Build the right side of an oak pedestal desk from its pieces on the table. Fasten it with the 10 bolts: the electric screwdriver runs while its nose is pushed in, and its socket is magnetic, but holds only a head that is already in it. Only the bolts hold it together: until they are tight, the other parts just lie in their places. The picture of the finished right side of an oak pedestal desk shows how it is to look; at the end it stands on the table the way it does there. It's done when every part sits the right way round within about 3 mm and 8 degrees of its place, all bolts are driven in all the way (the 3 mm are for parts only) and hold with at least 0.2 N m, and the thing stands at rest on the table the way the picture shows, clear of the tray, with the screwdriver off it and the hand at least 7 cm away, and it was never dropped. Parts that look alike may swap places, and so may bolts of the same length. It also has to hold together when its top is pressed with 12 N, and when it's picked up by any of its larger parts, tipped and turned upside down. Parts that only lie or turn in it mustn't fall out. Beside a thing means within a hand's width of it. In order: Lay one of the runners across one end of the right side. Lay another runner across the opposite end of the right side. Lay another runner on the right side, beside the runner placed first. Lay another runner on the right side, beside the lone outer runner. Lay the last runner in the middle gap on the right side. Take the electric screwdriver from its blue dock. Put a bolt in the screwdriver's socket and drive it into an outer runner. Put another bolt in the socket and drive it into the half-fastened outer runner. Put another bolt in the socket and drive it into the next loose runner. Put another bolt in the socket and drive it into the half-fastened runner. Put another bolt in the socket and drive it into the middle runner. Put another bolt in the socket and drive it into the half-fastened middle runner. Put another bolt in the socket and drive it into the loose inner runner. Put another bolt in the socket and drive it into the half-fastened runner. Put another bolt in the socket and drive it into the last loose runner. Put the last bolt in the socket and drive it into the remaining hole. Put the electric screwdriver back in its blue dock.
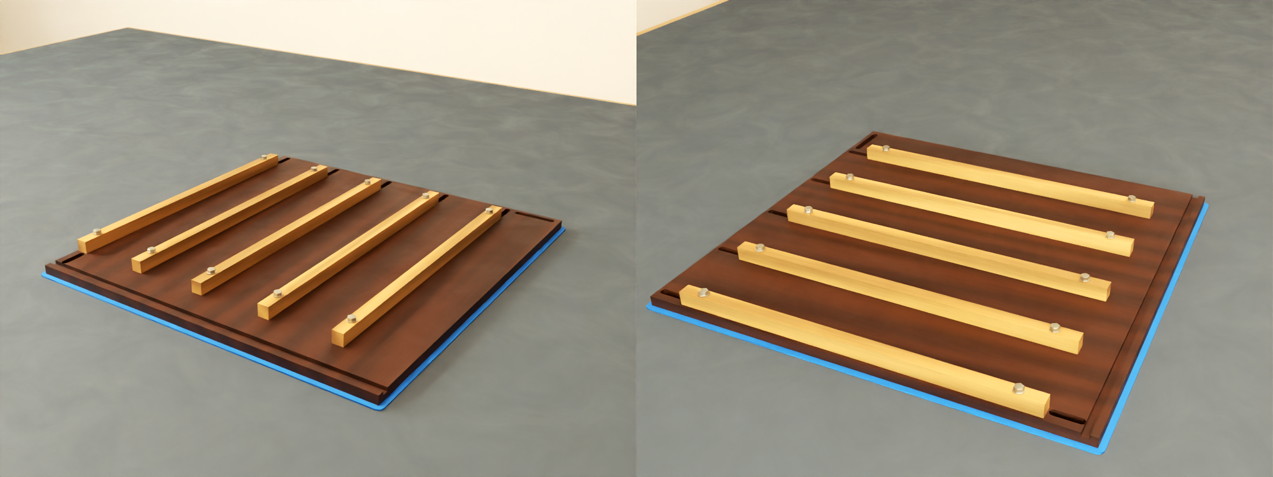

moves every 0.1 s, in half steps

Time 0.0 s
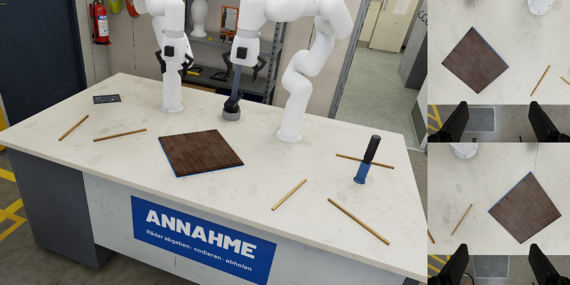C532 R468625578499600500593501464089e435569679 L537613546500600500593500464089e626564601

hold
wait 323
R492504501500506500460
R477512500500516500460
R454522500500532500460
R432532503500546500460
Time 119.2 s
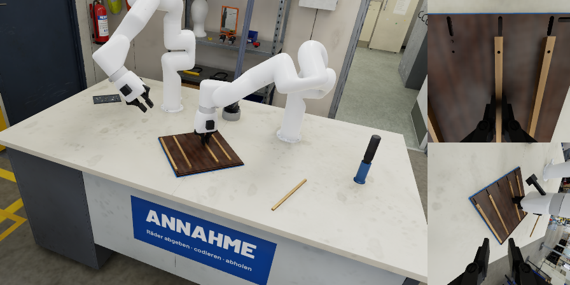C532 R442656563564577493576436492030e451564650 L506699566500600500593500537008e598589546

L498506499
L498508499
L500500500
hold
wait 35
L501500498500500500522
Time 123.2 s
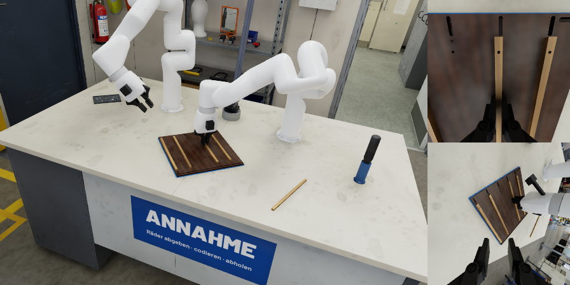C532 R442656563564577493576436492030e451564650 L506699566500600500593500537008e598589546

L501498498
hold
hold
L500500500
hold
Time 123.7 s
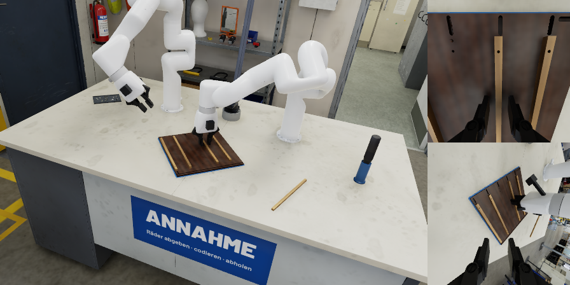C532 R442656563564577493576436492030e451564650 L506698566500600500593500537030e598589546

L500498500
L500492500
L500478500
L500454500
L508438493500492500500
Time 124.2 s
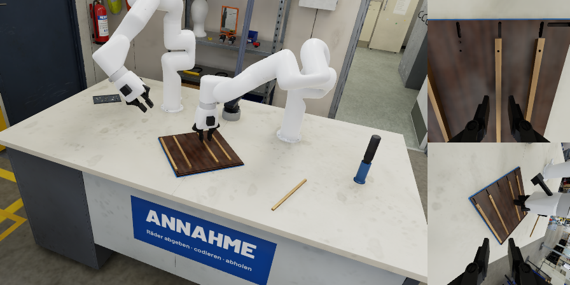C532 R442656563564577493576436492030e451564650 L506693566500600500593500537030e600587547

L531438471500474500500
L553454445500458500500
L567474428501446498500
L574492426501438498500
L579500422501434498500
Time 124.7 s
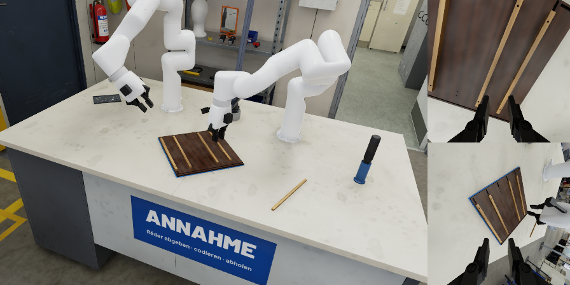C532 R442656563564576493576436492030e451564650 L520683552499600500571501571030e617579554

L576500425501436498500
L577498421501436498500
L575498424500436500500e546492529
L575498424500436500500
L575498424501438498500
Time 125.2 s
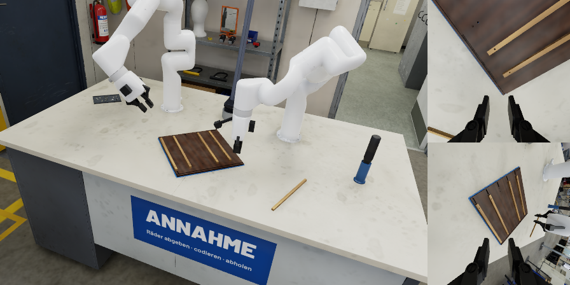C532 R442656563564576493576436492030e451564650 L542682529499600500513500599030e631576563

L580498418501436498500
L578498424500438500500
L579496419500436500500
L577496421500438500500e510496516
L580496420498436499500
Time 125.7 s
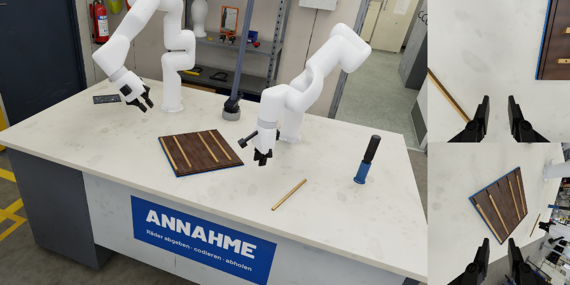C532 R442656563564577493576436492030e451564650 L560682510499600500462500592030e636574569

L579500425500438497500
L565504437500446500500
L551512451500460500500
L528520471500478500500
L507520488498492499500
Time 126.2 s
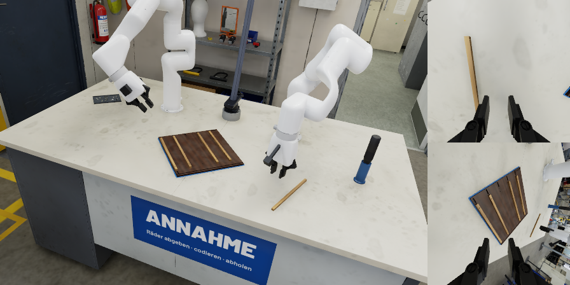C532 R442656563564577493576436492030e451564650 L576684495499600500426499568030e636575568

L502516497
hold
hold
hold
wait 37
L501502498
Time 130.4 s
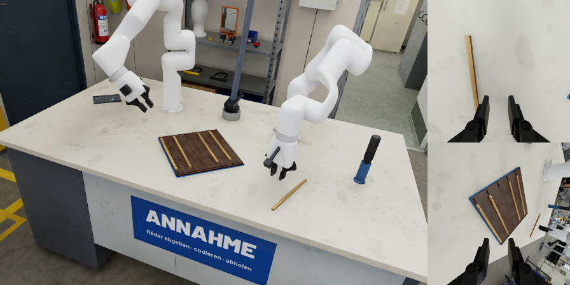C532 R442656563564577493576436492030e451564650 L576686495500600500426500567030e635575567

L504508485
L508518471
L514526453
L515530445500498500500
L516532444
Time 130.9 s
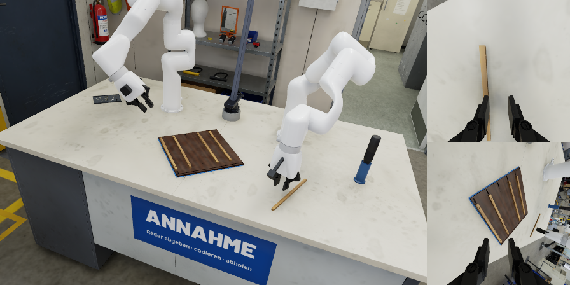C532 R442656563564577493576436492030e451564650 L579692484500600500425500567030e637580559

L514534453
L510532467
L506530479
L502526491
L502520497
